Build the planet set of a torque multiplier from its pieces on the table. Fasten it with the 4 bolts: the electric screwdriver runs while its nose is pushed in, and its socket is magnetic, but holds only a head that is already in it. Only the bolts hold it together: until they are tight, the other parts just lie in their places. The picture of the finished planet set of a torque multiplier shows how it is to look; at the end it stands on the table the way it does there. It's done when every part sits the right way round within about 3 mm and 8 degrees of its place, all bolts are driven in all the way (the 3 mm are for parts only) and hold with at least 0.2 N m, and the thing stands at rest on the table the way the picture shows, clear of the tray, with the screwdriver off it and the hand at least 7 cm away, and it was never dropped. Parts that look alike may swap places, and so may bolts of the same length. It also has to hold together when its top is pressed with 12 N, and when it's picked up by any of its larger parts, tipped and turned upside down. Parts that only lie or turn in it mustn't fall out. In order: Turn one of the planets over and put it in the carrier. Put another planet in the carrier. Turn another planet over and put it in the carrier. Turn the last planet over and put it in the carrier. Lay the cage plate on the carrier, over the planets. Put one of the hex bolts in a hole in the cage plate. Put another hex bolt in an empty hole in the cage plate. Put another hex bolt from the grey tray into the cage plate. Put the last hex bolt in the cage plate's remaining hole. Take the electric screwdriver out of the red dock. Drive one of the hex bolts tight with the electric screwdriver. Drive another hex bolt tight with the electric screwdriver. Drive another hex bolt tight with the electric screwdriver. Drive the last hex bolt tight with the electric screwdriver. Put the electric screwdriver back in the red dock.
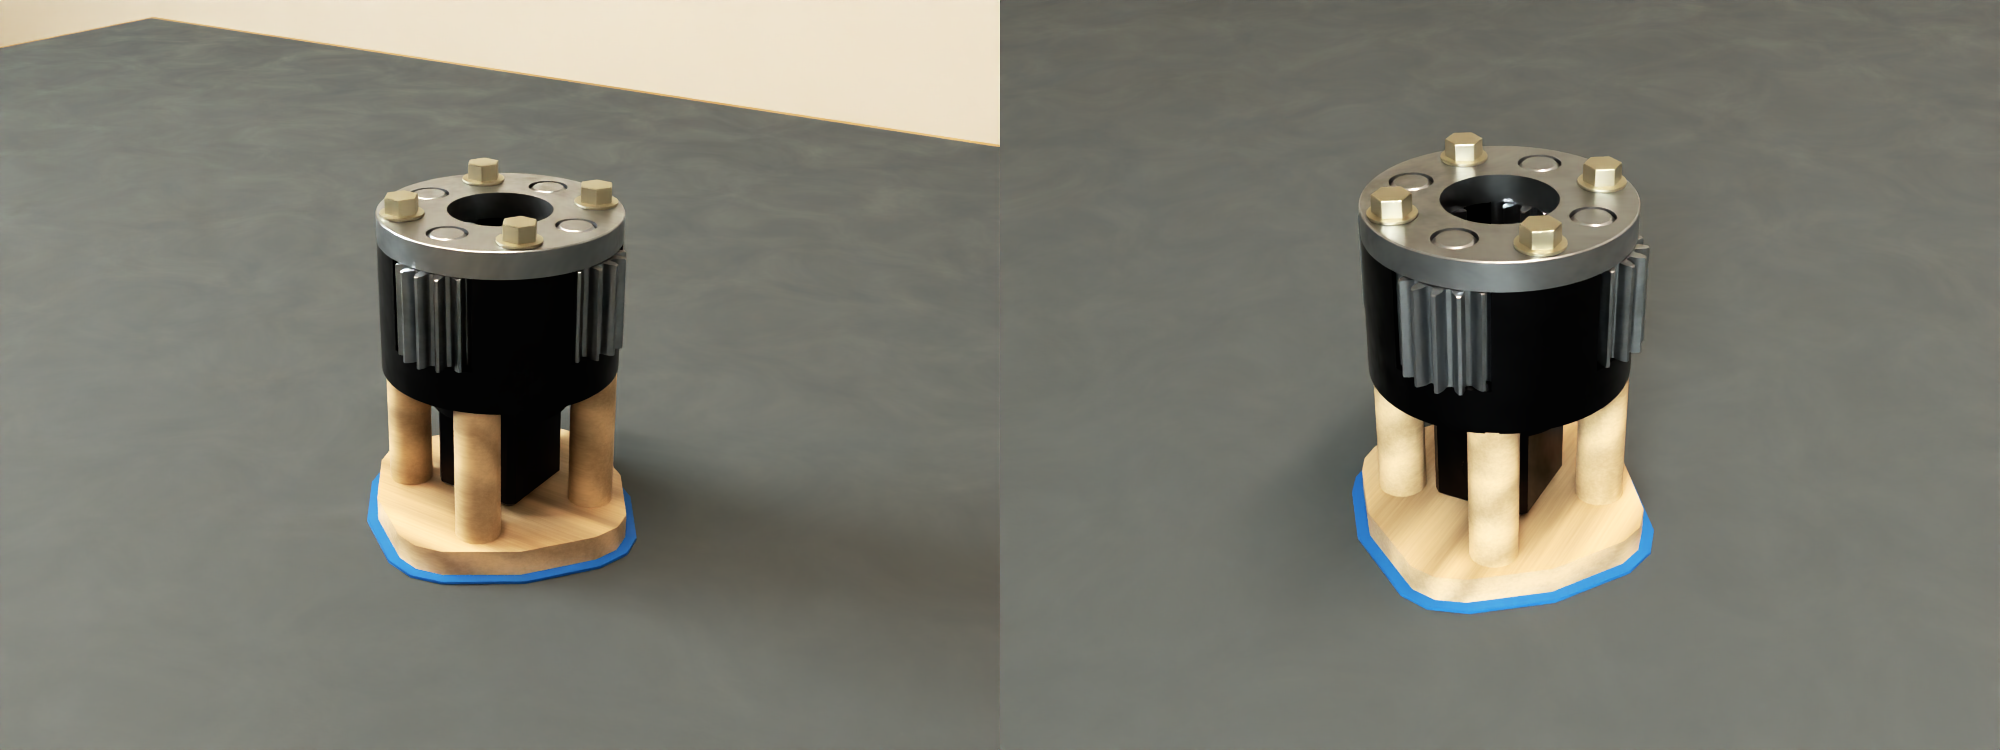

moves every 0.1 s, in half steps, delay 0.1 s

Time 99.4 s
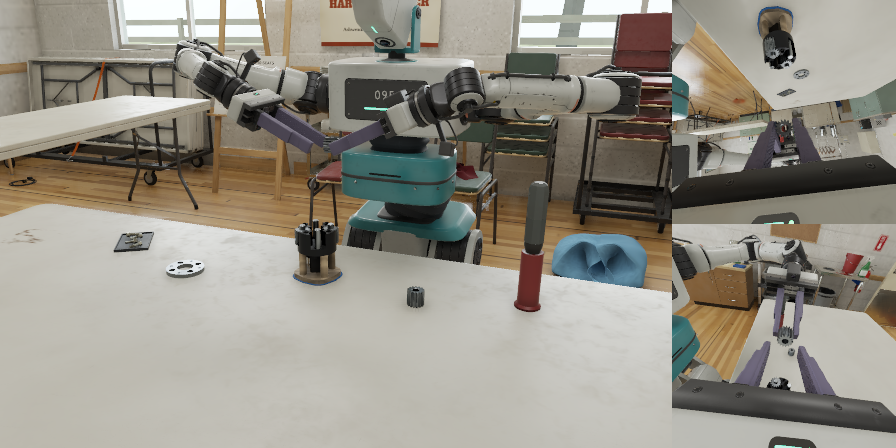C519 R488557543581544461456500410050e408521639 L497556538419544538457500410031e624533530

R520498490
R523500491
R517502494e508484486
R510502497
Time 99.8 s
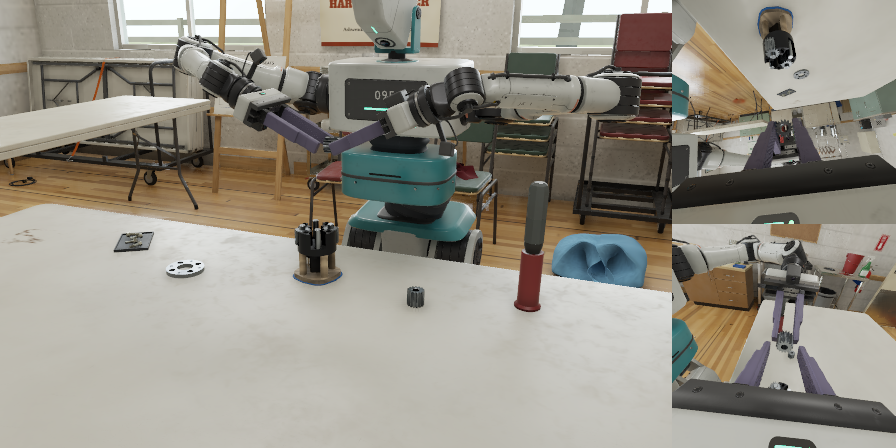C519 R493556541581544461456500410050e410518636 L497556538419544538457500410031e624533530

R503502498
hold
hold
R500500500501500502460
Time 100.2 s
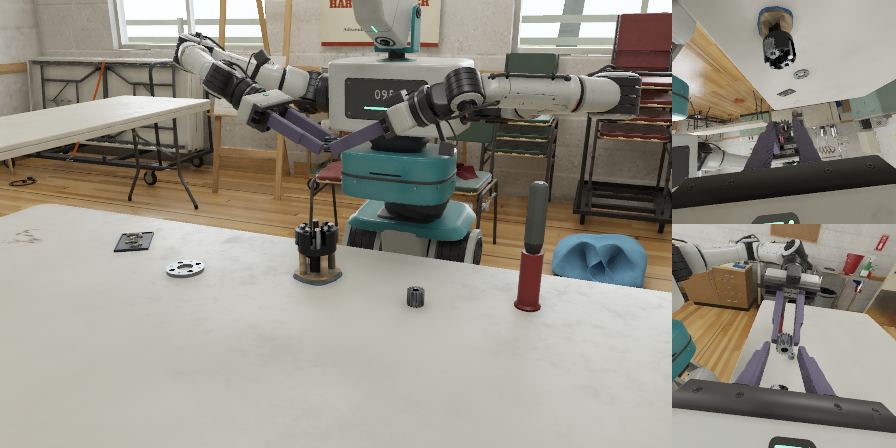C519 R493557540581544461456500410050e410517635 L497556538419544538457500410031e624533530

R500500500501500502460
R500500500500500500460
R500500500500500500462
hold
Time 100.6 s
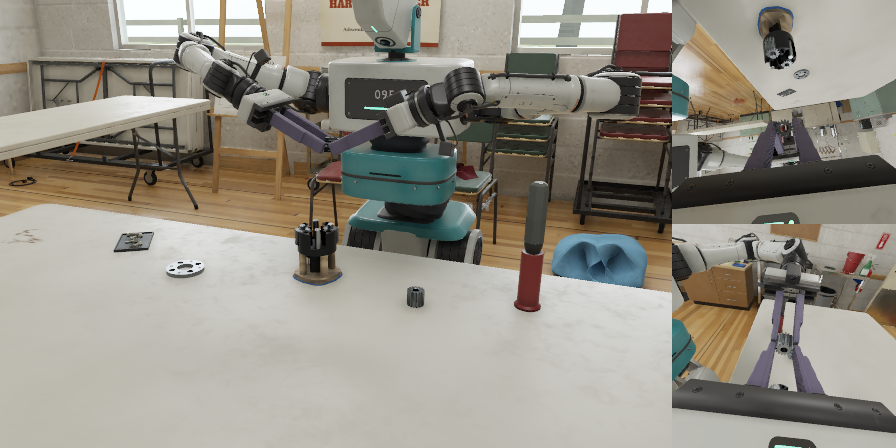C519 R493557540581544461456500410031e410517635 L497556538419544538457500410031e624533530

hold
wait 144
L500500500500498500519
hold
hold
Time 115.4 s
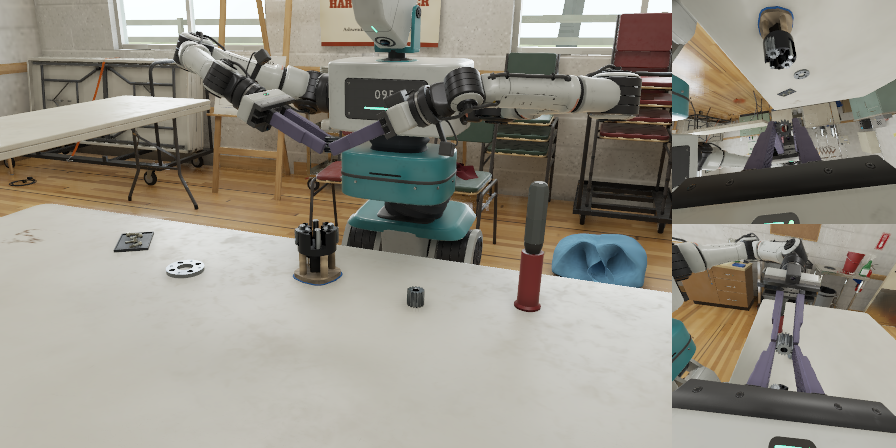C519 R494557540581544461457500410031e410517635 L497556538419544538457500410031e625533530

hold
hold
hold
L502500499
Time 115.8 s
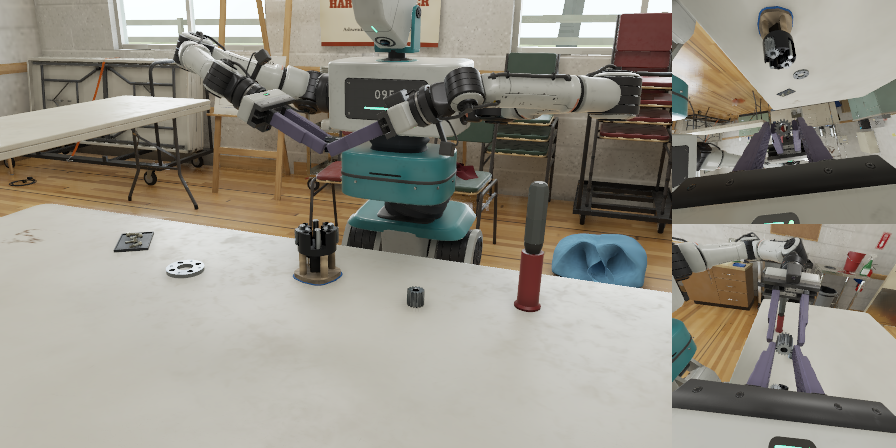C519 R494557540581545461456500410031e410517635 L497556538419544538458500409050e625533530

R492500502 L508500498
R484500508e498496513 L516500492
R472498515e499492522 L527506486498502497500
R465498519 L536516478493502492500
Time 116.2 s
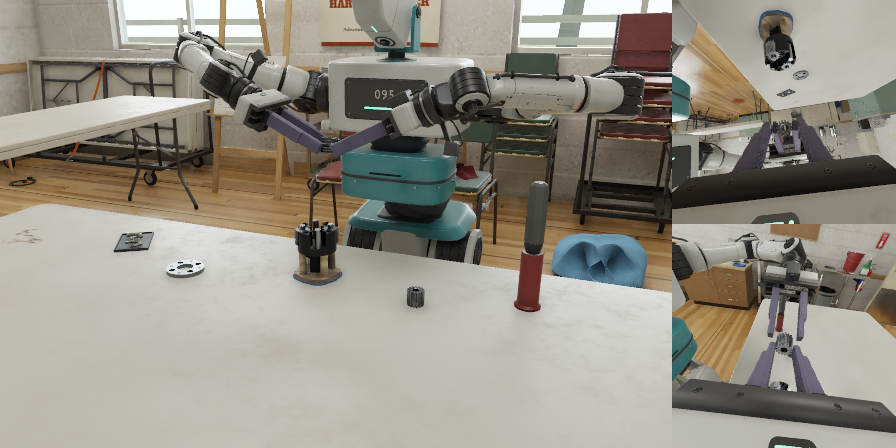C519 R490557542581545461456500410031e410516638 L500557536419545538457500410050e627533531

R459498518 L543534471487500482500
R464500517 L546548465481502472500
R477498512 L544560461475504466500
R489498505 L540570462472504461500
